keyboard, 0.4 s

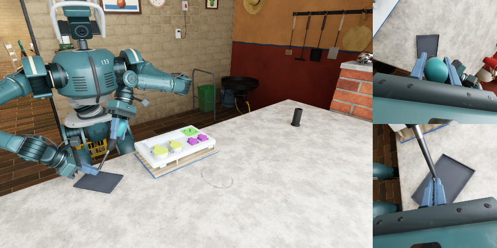R -339 482 622, 55 72 42, 54 8 -84, 2. L -250 366 671, -15 86 -50, -34 -52 -79, 34. Base. Camera 530, 0 43 90, 100 1 0

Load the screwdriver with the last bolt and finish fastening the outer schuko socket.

R> d1 s2 k3 q2 l2 x2 L> a1 f2 w4 i23 q40 j17 x34
